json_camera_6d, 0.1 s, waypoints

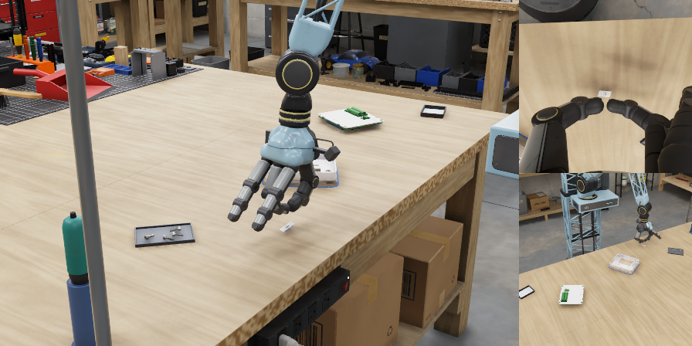R 57 74 1351, -5 95 30, -66 20 -72, 4, tips 0 -15 158, 30 125 157, 0 12 160, -30 125 157. Camera 602, -1 -93 -36
{"arm": {"position": [0.057, 0.074, 1.351], "rotation": [0.748, 0.237, -0.620, -0.662, 0.195, -0.723], "gripper": 0.004, "thumb": [0.000, -0.015, 0.158], "index": [0.030, 0.125, 0.157], "middle": [0.000, 0.012, 0.160], "ring": [-0.030, 0.125, 0.157]}}

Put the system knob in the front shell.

{"arm": {"position": [0.059, 0.074, 1.352], "rotation": [0.134, 0.361, -0.923, -0.988, -0.020, -0.151], "gripper": 0.003, "thumb": [0.000, -0.015, 0.158], "index": [0.030, 0.125, 0.157], "middle": [0.000, 0.013, 0.160], "ring": [-0.030, 0.125, 0.157]}}
